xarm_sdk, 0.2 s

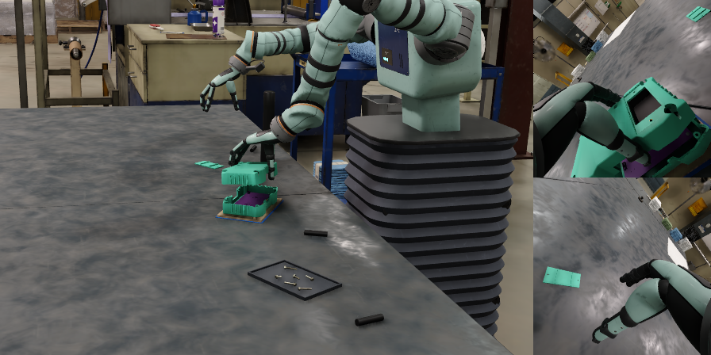R 488 -301 149, 0 0 -100, 100 0 0, 78, tips 13 -7 104, 18 82 106, 3 86 105. L 502 164 90, 15 -10 -98, -85 50 -18, 80, tips 11 7 104, 17 -86 105, 3 -85 107. Base. Camera 910 1851 566, -24 -93 -27, -97 25 3
right.set_servo_cartesian([488.2, -301.1, 149.5, 179.9, 0.2, 90.1])
right.set_gripper_position(824)
right.move_thumb(12.7, -6.9, 104.4)
right.move_index(17.7, 82.0, 106.4)
right.move_middle(3.4, 85.6, 105.4)
left.set_servo_cartesian([502.5, 164.0, 90.3, -169.6, -0.4, -120.8])
left.set_gripper_position(841)
left.move_thumb(11.5, 6.9, 104.2)
left.move_index(17.4, -86.4, 105.1)
left.move_middle(3.4, -84.5, 106.6)
base.move(0.0, 0.0, 0.0)

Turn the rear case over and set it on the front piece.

right.set_servo_cartesian([488.2, -301.0, 149.5, 179.9, 0.2, 90.1])
right.set_gripper_position(827)
right.move_thumb(13.1, -6.8, 104.0)
right.move_index(17.1, 86.2, 104.9)
right.move_middle(3.3, 85.5, 105.4)
left.set_servo_cartesian([502.3, 163.9, 85.9, -168.7, -1.5, -120.8])
left.set_gripper_position(681)
left.move_thumb(11.6, -11.5, 107.3)
left.move_index(16.9, -70.6, 108.1)
left.move_middle(4.1, -72.6, 106.6)
